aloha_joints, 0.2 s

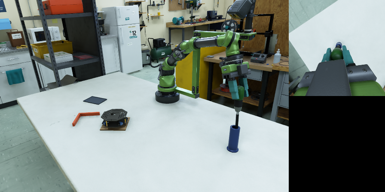R joints -61 53 37 32 -60 94 -20, 201 607 260, 11 35 -93, 95 -32 0, 36. Camera 946 965 590, -56 -73 -38, -77 63 -6
[-1.072, 0.925, 0.638, 0.554, -1.053, 1.646, -0.345, 0.38]

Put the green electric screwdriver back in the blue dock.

[-1.095, 0.975, 0.688, 0.457, -1.125, 1.665, -0.370, 0.01]
